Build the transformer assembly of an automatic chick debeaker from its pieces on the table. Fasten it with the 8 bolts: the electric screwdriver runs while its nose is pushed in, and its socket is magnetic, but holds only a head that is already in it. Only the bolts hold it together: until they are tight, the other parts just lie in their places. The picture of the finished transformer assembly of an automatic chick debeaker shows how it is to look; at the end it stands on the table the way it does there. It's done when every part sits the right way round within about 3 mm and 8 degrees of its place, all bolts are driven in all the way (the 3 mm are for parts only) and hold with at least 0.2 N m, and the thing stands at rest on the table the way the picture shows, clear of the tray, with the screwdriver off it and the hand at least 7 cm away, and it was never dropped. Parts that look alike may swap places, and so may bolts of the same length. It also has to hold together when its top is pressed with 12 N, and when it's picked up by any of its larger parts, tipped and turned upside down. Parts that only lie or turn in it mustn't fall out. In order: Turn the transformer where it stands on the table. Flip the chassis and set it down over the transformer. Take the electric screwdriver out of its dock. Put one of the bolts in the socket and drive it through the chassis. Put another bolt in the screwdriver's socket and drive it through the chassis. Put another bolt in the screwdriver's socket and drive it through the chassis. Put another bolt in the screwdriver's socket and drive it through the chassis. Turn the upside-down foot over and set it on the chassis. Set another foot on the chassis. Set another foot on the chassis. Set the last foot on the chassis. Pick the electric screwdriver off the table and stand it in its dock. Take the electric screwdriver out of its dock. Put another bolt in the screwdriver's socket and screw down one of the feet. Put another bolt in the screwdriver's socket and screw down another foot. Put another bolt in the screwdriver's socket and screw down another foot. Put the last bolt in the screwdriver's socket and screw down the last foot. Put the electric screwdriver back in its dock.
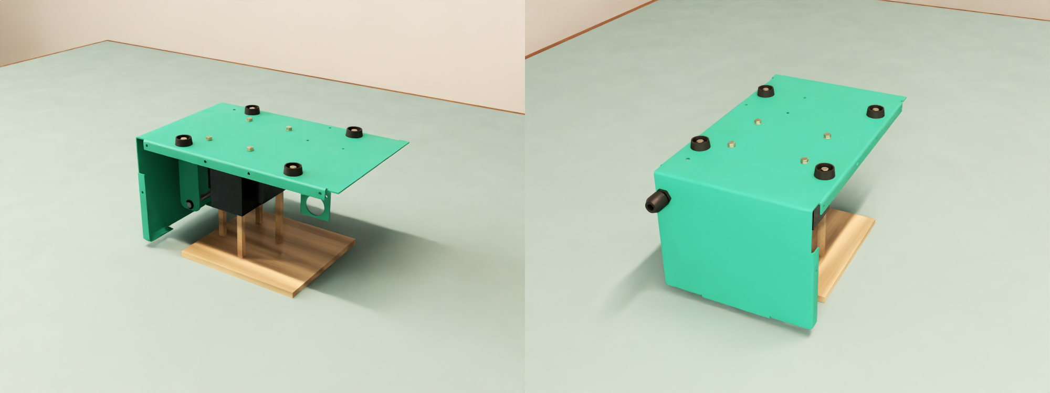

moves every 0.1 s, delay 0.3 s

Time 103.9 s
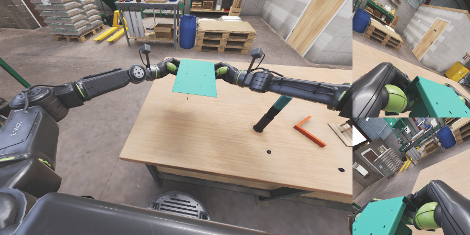C551 R532575375404526512512500599000t515542624i521552625m503552625r488553620l473551608e611543282 L513574378596526490488508401000t515458624i521448625m502448624r488449620l472450609e406563309 E509550

R500476498e498474503 L499476499m501509495
R500482499 L500481499l501501499
R500489499l503495497e498488502 L500488499
Lr501505498
hold
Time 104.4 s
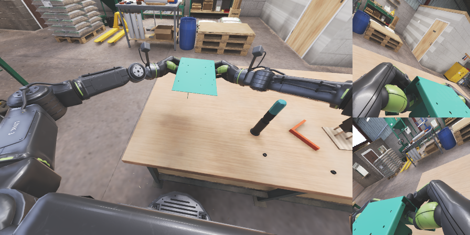C551 R532573375404526512512500599000t516542624i522552625m506552625r488553620l473551608e611543282 L513572378596526490488508401000t515458624i521448625m503448625r488449620l472450609e406562309 E509550

Rt504534481l503495498 L500500498499500500500
hold
Rl502495498
hold
B500499500
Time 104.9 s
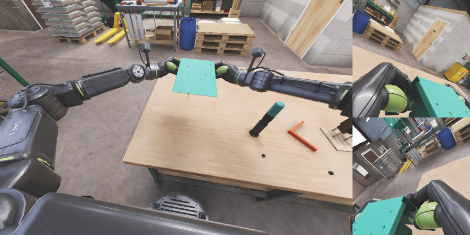C551 R532574375404526512512500599000t516542624i522552625m506552625r488553621l474552608e611542282 L513573378596526490487508401000t515458624i521448625m503448625r488449620l473449609e406562309 E509550

B500495500
Rt505534481 B500489500
B500483500
B500478500
B500474500
B500469500
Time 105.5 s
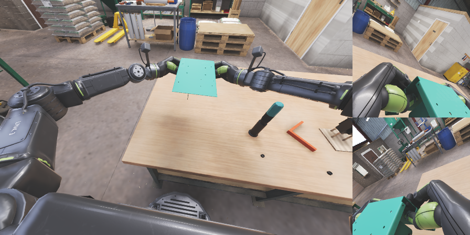C551 R532574375404527512512500599000t516542624i522552625m506552625r488553621l474551608e612542282 L513573378596526490487508401000t515458624i521448625m503448625r488449620l473449609e407562309 E509550

B500464500
Lr500505498 B500459500
B500455500
B500451500
Lr501505498 B499447500
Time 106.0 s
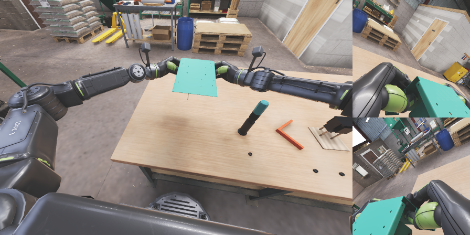C551 R532574375404526512512500599000t516542624i522552625m506552625r488553621l474551608e612542282 L513573378596526490487508401000t515458624i521448625m503448625r488449620l473449609e407562309 E509550

B499444500
Rm499490494 B500441499
B500438499
B500435500
Ll500502499 B500434500
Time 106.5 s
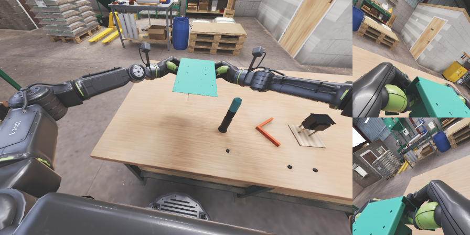C551 R532574375404526512512500599000t516542624i522552625m506552625r488553621l474551608e611542282 L513573378596526490487508401000t515458624i521448625m503448625r487449621l473449609e406562309 E509550

B500433500
B500431500
B499431500
B499430500
B500430500
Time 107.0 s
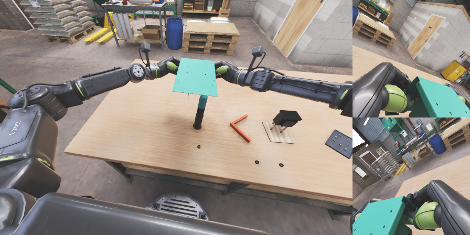C551 R532574375404526512512500599000t516542624i522552625m505552625r488553621l474551608e611542282 L513573378596526490487508401000t515458624i521448625m503448625r487449621l472450609e406562309 E509550

B500431500
B500432500
B500433500
B500435500
B500437500
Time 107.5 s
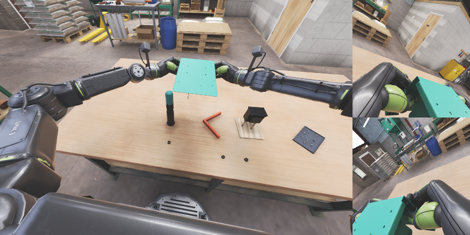C551 R532574375404526512512500599000t516542624i522552625m505552625r488553621l474551608e611542282 L513573378596526490487508401000t515458624i521448625m503448625r487449621l472450608e406562309 E509550

Rt505534482 B500440500
B500442500
Ri497488494 B499445500
B499449500
Ri498487494 Lt506466481m501510495l501501500 B500453500
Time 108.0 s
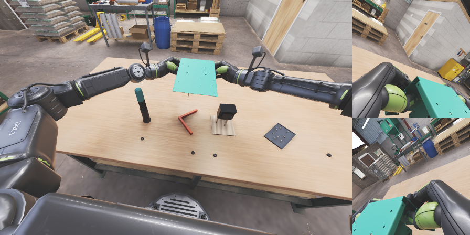C551 R532574375404526512512500599000t516542624i522552625m505552625r488553621l474551608e611542282 L513573378596526490487508401000t515458624i521448625m503448625r487449621l472450608e406562309 E509550

B500458499
Lm502509495 B500461500
Lm503508495l501502499 B500466500
Rl502495498 Lm502509495 B500471500
Lm501510494 B500476500
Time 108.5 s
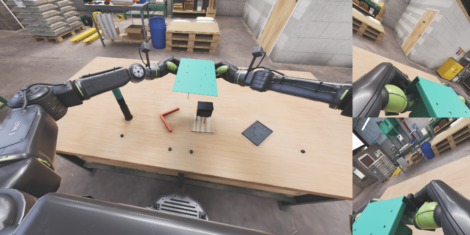C551 R532574375404526512512500599000t515542624i520552625m505552625r488553621l474551608e610542282 L513573378596526490487508401000t515458624i521448625m502448625r487449621l472450609e405562310 E509550

B500482500
Li499519490 B500487500
B500492500
Lm500511494
hold
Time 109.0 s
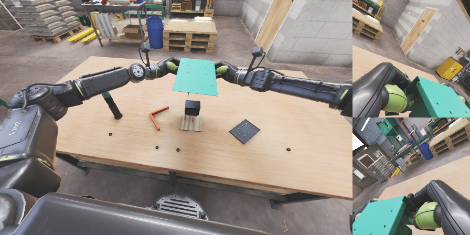C551 R532574375404526512512500599000t515542624i520552625m505552625r488553621l473551608e610542282 L513573378596526490487508401000t515458624i521448625m504448624r487449621l473450609e405562309 E509550

Lm501510495
Lm503507496
hold
Lm502509495
Lr501504498
